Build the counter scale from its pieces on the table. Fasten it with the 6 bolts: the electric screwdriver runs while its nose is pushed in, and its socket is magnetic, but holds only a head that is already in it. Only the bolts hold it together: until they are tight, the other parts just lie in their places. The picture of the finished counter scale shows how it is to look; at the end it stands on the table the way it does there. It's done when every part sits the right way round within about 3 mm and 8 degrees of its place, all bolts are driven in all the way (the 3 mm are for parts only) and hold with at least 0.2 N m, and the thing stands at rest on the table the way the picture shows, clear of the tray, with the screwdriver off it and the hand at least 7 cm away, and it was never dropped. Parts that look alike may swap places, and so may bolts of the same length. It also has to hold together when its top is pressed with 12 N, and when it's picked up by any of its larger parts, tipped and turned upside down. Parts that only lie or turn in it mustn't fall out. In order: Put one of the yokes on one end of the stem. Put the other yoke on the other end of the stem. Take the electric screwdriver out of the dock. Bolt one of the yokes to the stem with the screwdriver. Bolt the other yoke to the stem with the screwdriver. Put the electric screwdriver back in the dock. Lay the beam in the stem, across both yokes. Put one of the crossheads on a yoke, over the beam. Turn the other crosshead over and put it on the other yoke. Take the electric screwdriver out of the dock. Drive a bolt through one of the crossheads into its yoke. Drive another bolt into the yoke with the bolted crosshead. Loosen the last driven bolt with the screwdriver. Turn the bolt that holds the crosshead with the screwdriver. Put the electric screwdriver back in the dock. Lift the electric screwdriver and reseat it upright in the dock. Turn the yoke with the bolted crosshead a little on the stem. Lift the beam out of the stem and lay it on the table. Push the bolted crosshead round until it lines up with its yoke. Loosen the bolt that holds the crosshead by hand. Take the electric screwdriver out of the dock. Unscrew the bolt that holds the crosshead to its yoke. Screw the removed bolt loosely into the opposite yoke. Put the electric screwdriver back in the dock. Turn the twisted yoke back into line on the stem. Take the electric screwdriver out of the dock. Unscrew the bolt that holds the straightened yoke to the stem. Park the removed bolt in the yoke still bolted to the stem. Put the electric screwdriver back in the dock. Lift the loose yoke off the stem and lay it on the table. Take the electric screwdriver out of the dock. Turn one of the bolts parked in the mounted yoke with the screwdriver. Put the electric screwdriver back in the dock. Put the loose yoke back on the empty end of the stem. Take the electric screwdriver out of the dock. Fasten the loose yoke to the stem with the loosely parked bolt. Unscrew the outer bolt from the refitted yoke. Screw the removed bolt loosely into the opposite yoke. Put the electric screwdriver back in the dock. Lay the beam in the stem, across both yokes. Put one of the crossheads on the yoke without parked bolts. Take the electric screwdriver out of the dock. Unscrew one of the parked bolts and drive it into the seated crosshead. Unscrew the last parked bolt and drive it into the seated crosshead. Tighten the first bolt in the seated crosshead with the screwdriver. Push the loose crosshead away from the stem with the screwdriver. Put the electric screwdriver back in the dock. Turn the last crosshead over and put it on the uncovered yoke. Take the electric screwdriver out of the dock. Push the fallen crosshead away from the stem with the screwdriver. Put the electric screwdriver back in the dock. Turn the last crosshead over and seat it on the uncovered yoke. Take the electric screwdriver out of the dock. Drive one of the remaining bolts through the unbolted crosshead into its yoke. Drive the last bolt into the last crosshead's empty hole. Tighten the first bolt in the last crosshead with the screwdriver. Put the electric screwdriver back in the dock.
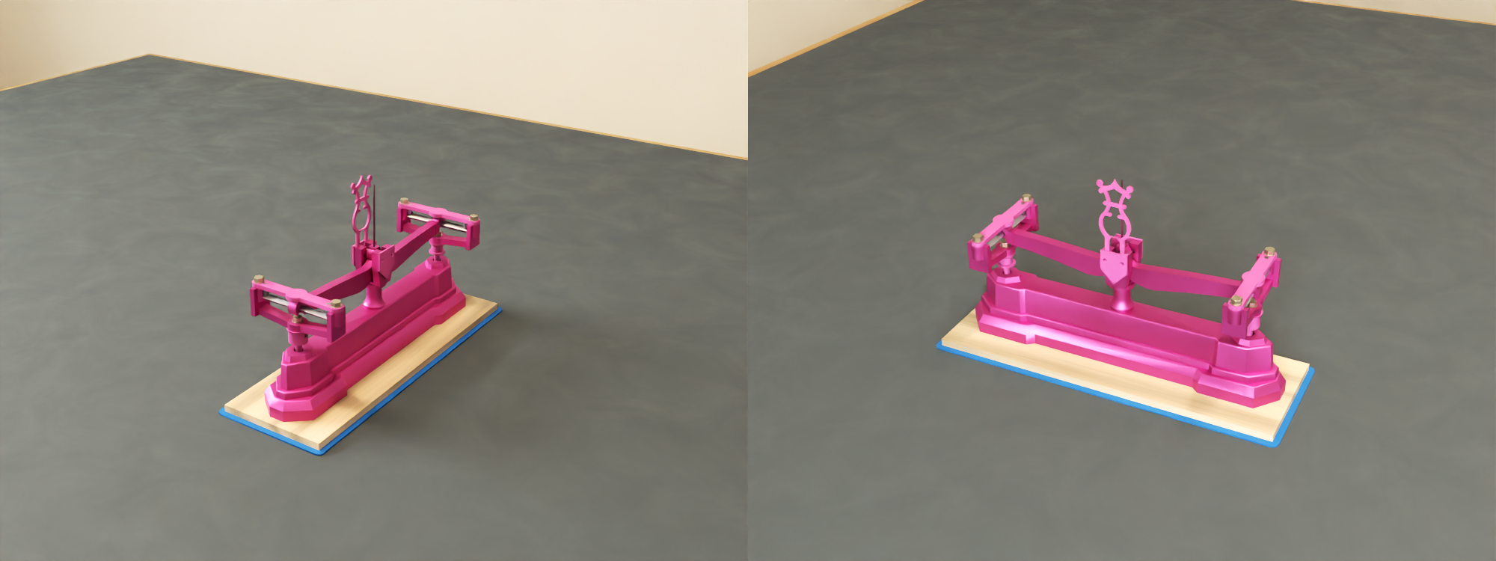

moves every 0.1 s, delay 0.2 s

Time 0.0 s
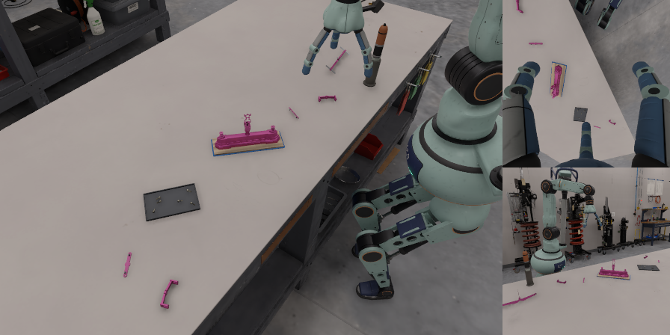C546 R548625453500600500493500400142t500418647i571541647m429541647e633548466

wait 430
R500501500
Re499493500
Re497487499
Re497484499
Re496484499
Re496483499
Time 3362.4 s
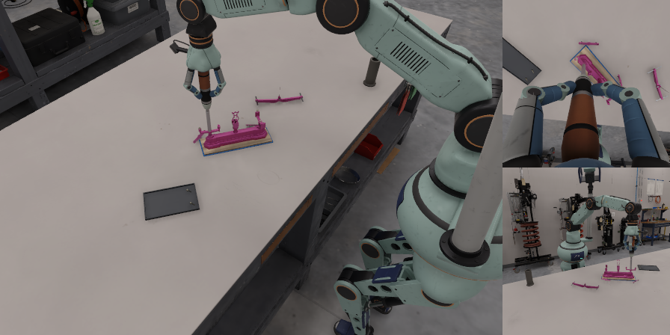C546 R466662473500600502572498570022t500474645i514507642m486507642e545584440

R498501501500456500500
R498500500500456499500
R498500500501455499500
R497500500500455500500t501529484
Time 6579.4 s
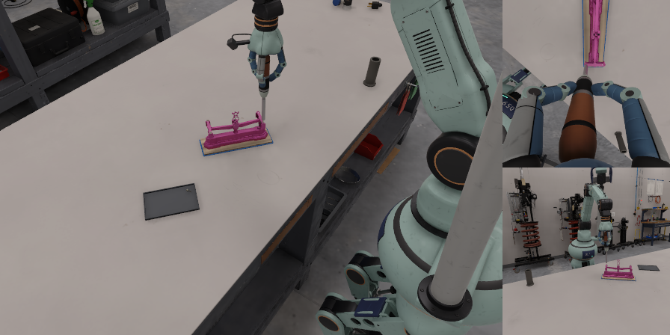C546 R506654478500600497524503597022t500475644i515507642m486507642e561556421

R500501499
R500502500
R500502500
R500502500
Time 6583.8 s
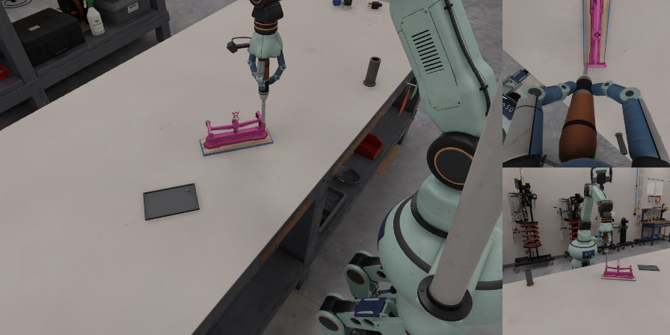C546 R506656478500600497524503597022t500475644i515507642m486507642e560557422

hold
hold
hold
hold
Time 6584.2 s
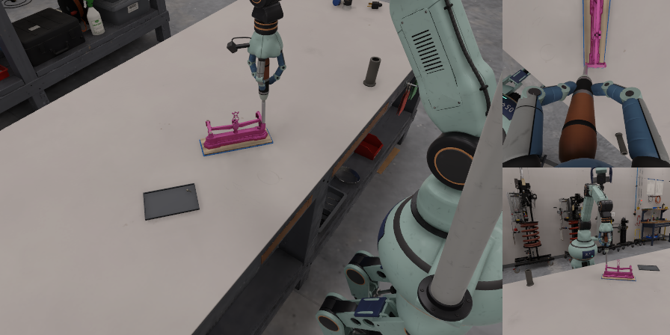C546 R506656478500600497524503597022t500475644i515507642m486507642e560557422

hold
hold
hold
hold
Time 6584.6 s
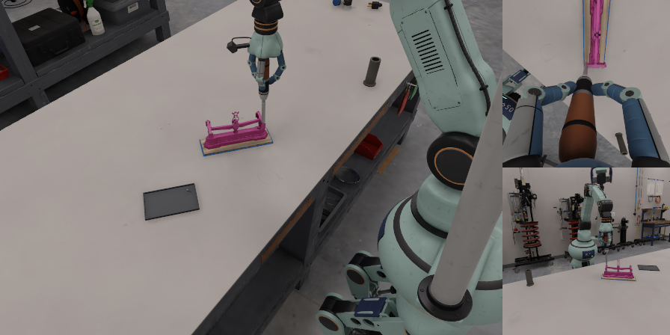C546 R506656478500600497524503597022t500475644i515507642m486507642e560557422

hold
hold
hold
hold
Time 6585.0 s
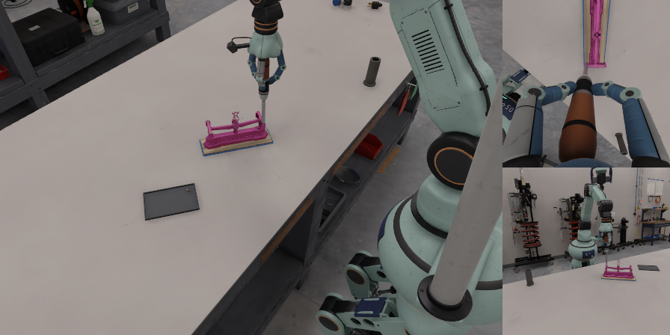C546 R506656478500600497524503597022t500475644i515507642m486507642e560557422

hold
hold
hold
hold
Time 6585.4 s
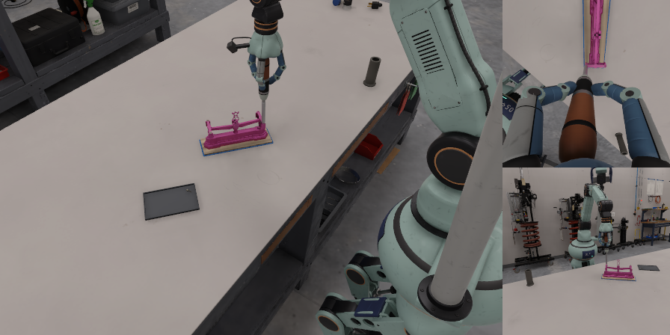C546 R506656478500600497524503597022t500475644i515507642m486507642e560557422

Ri480484485
hold
hold
hold
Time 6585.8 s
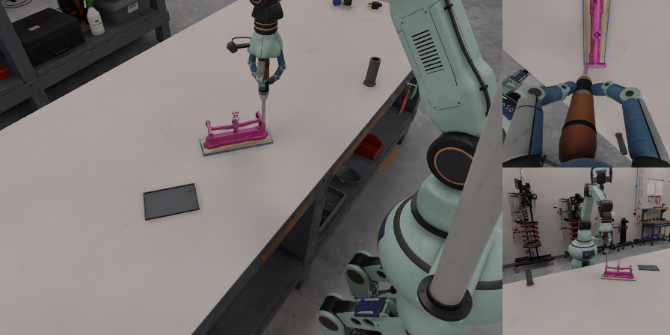C546 R506656478500600497524503597022t500475644i515507642m486507642e560557422

hold
hold
hold
hold
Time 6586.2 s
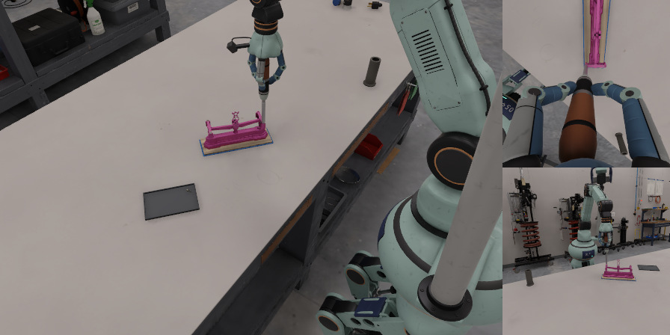C546 R506656478500600497524503597022t500475644i515507642m486507642e560557422

hold
hold
hold
hold
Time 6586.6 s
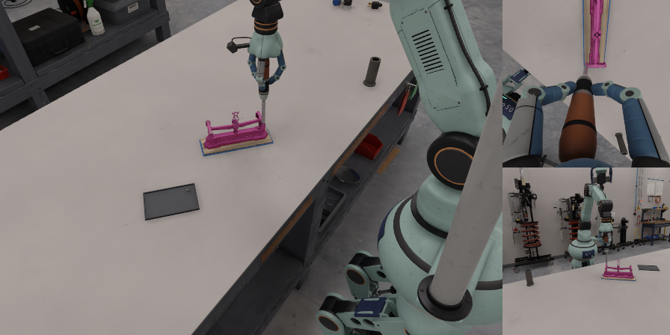C546 R506656478500600497524503597022t500475644i515507642m486507642e560557422

hold
hold
hold
hold
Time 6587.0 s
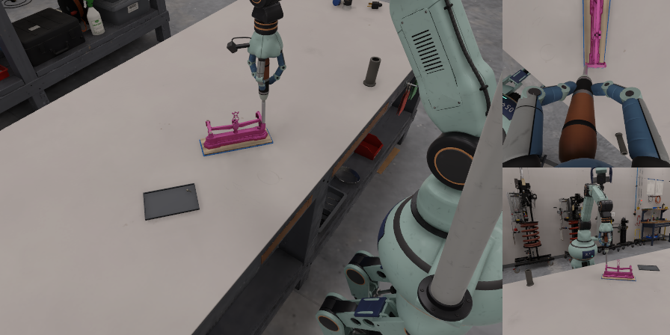C546 R506656478500600497524503597022t500475644i515507642m486507642e560557422

hold
hold
hold
hold
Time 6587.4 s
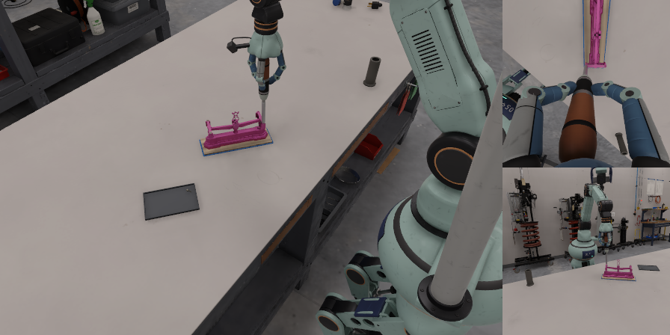C546 R506656478500600497524503597022t500475644i515507642m486507642e560557422

hold
hold
hold
hold
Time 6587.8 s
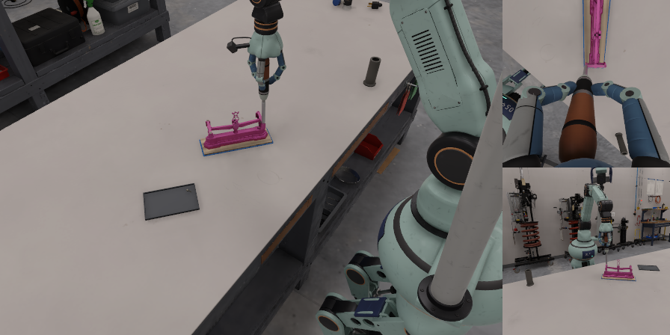C546 R506656478500600497524503597022t500475644i515507642m486507642e560557422

hold
Ri480484484
hold
hold
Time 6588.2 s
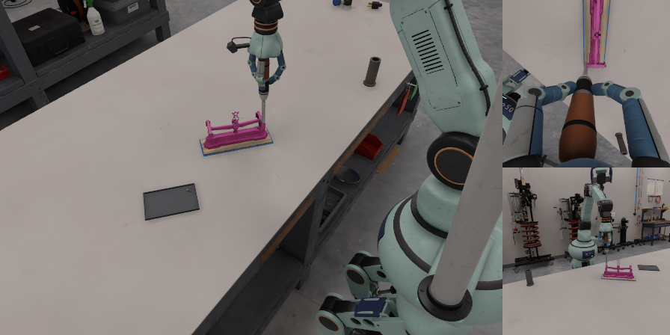C546 R506656478500600497524503597022t500475644i515507642m486507642e560557422

hold
hold
hold
hold
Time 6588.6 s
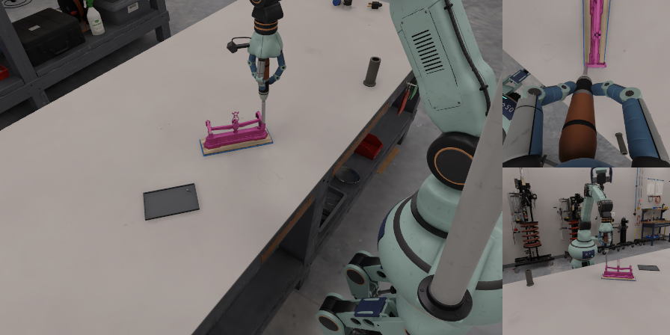C546 R506656478500600497524503597022t500475644i515507642m486507642e560557422

hold
hold
hold
hold
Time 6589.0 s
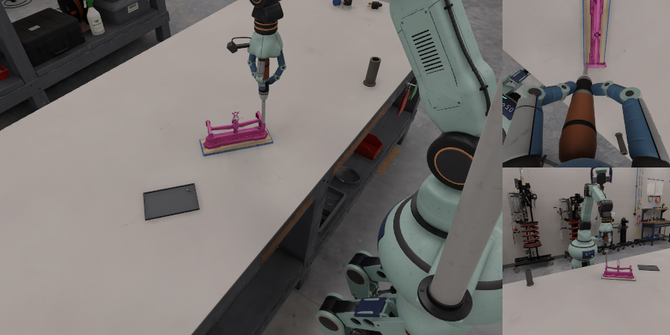C546 R506656478500600497524503597022t500475644i515507642m486507642e560557422

hold
hold
hold
hold
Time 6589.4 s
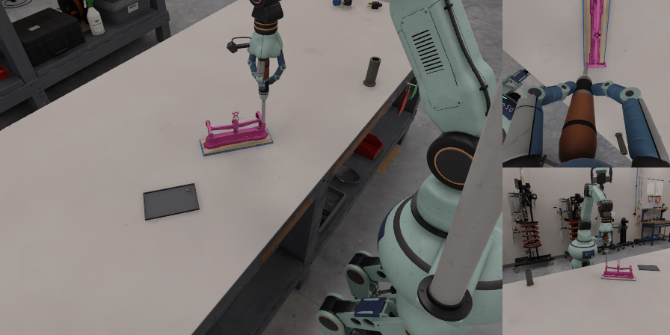C546 R506656478500600497524503597022t500475644i515507642m486507642e560557422

hold
hold
hold
hold
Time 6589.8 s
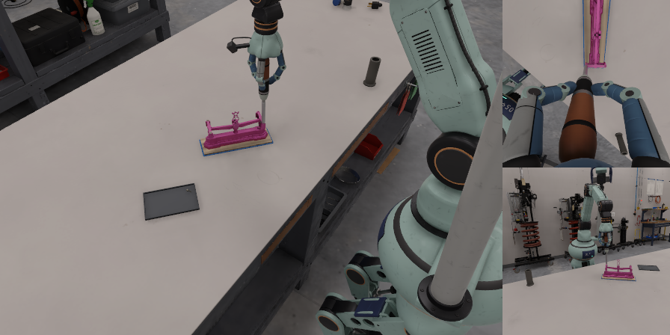C546 R506656478500600497524503597022t500475644i515507642m486507642e560557422

hold
hold
hold
hold
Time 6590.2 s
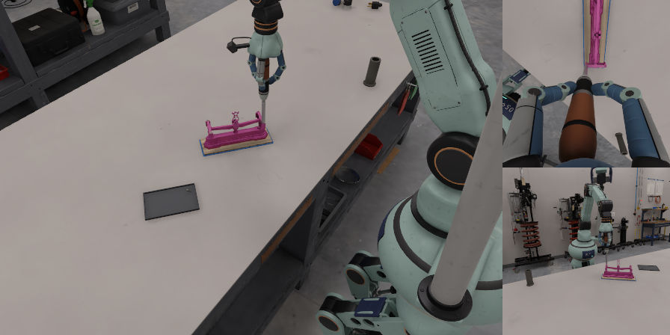C546 R506656478500600497524503597022t500475644i515507642m486507642e560557422

hold
hold
hold
hold
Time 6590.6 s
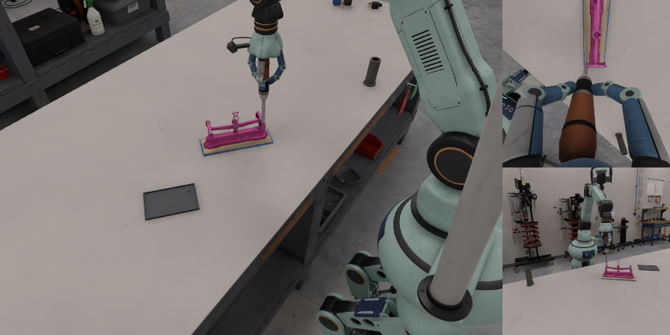C546 R506656478500600497524503597022t500475644i515507642m486507642e560557422

hold
hold
hold
hold
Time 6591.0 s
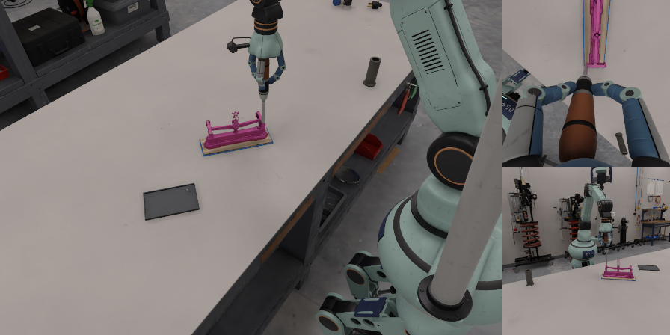C546 R506656478500600497524503597022t500475644i515507642m486507642e560557422

Rt500527486
hold
hold
hold
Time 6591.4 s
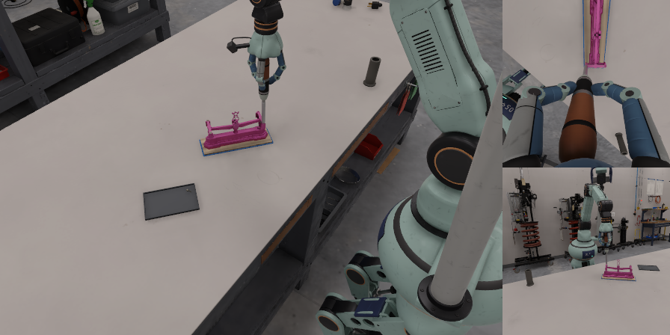C546 R506656478500600497524503597022t500475644i515507642m486507642e560557422

hold
hold
hold
hold
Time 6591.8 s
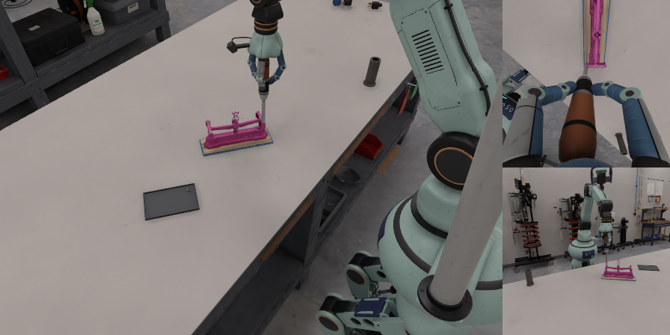C546 R506656478500600497524503597022t500475644i515507642m486507642e560557422

hold
hold
hold
hold
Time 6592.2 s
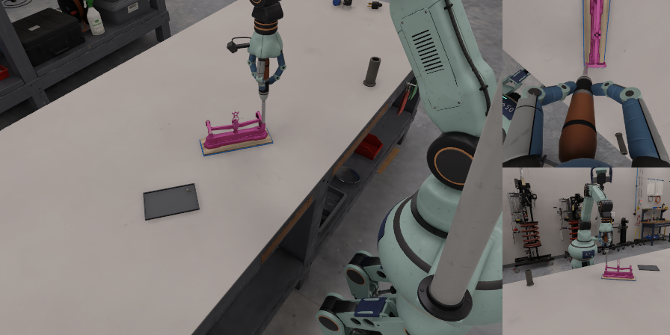C546 R506656478500600497524503597022t500475644i515507642m486507642e560557422

hold
hold
hold
hold
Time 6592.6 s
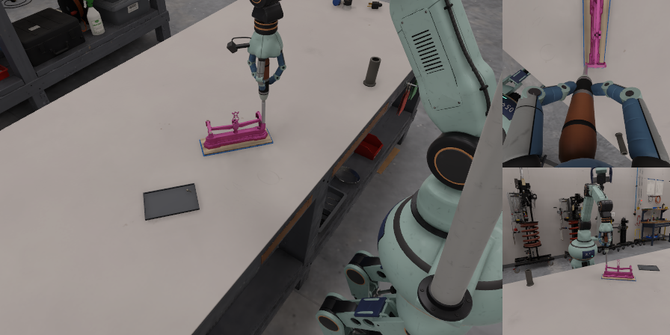C546 R506656478500600497524503597022t500475644i515507642m486507642e560557422

hold
hold
hold
hold
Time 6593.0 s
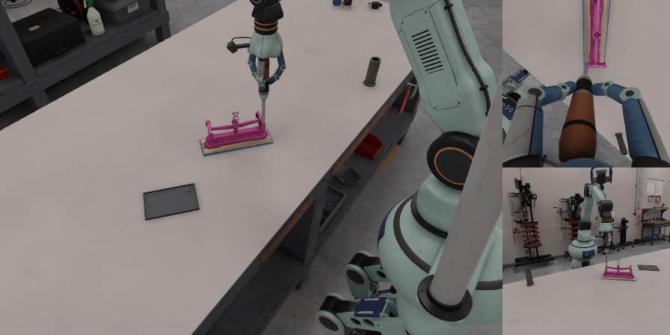C546 R506656478500600497524503597022t500475644i515507642m486507642e560557422

hold
hold
hold
hold
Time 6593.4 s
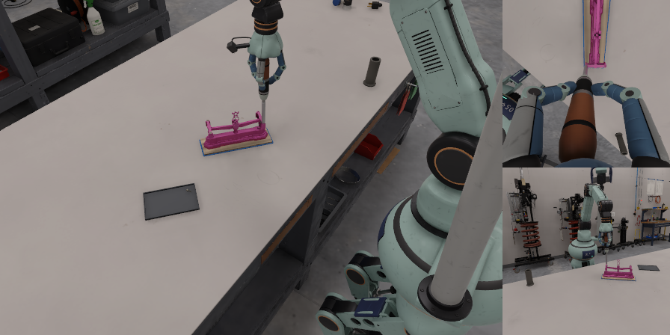C546 R506656478500600497524503597022t500475644i515507642m486507642e560557422

hold
hold
Rm522483482
hold
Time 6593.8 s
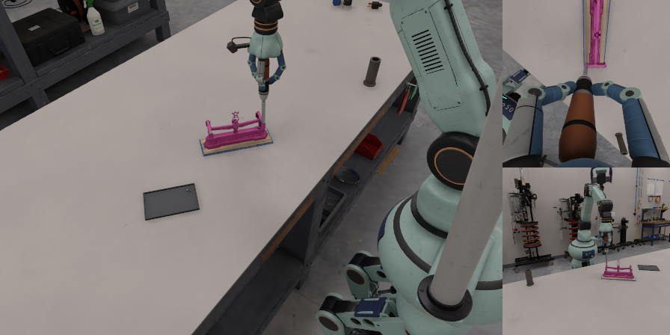C546 R506656478500600497524503597022t500475644i515507642m486507642e560557422

hold
hold
hold
hold
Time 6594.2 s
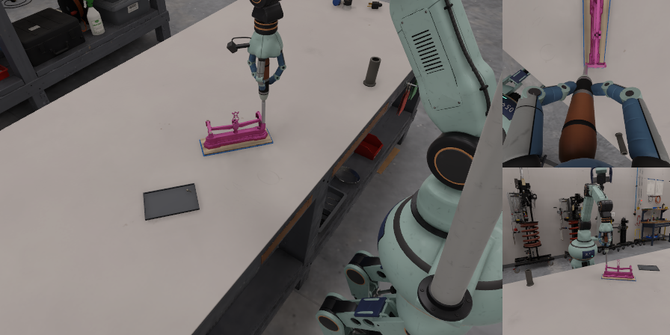C546 R506656478500600497524503597022t500475644i515507642m486507642e560557422

hold
hold
hold
hold
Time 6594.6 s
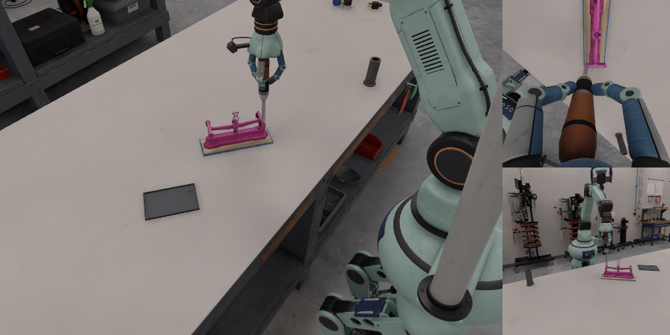C546 R506656478500600497524503597022t500475644i515507642m486507642e560557422

hold
hold
hold
hold
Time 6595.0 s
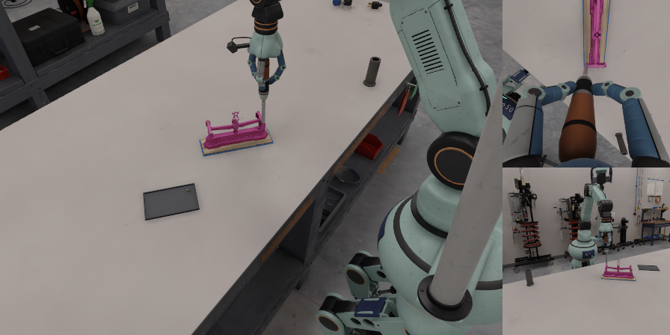C546 R506656478500600497524503597022t500475644i515507642m486507642e560557422

R500501500
R500502500
R501504500
R501507500
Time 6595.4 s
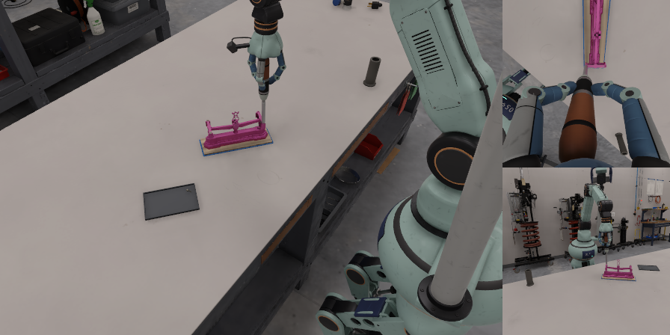C546 R506656478500600497524503597022t500475644i515507642m486507642e560557422

hold
R500505499
hold
R500505500500500500500
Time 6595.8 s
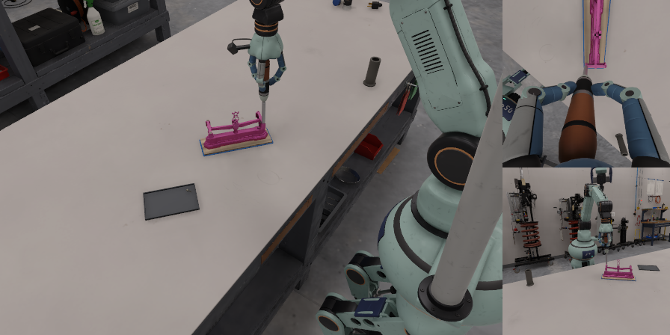C546 R506657478499600497524503597022t500475644i515507642m486507642e560557422

hold
hold
hold
hold
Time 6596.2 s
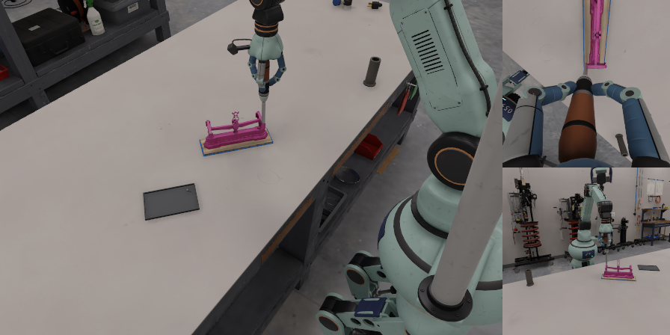C546 R506657477499600497524503597022t500475644i515507642m486507642e560557422

hold
hold
R500505500
Rm521482482
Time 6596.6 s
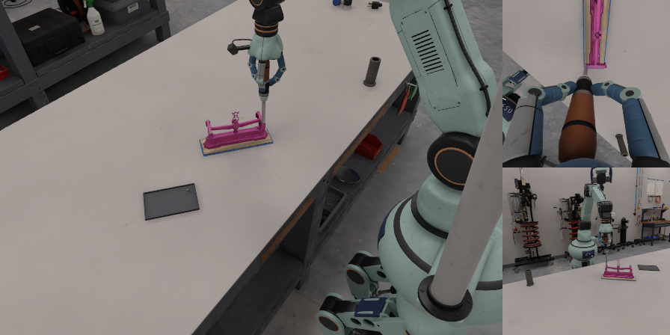C546 R506657477499600497524503597022t500475644i515507642m486507642e560557422

R500502500
R500500500
R500499500
R500498500
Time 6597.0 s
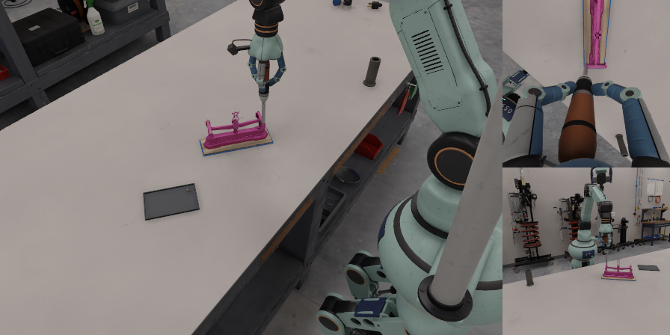C546 R506657477499600497524503597022t500475644i515507642m486507642e560557422

hold
R500499501
hold
hold
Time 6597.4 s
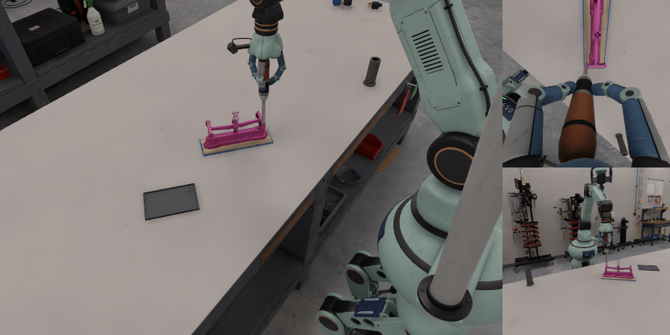C546 R506657478499600497524503597022t500475644i515507642m486507642e560557422

hold
hold
hold
hold
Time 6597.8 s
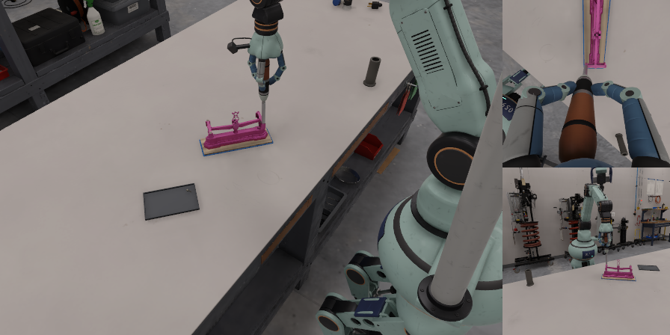C546 R506657478499600497524503597022t500475644i515507642m486507642e560557422

hold
hold
hold
hold
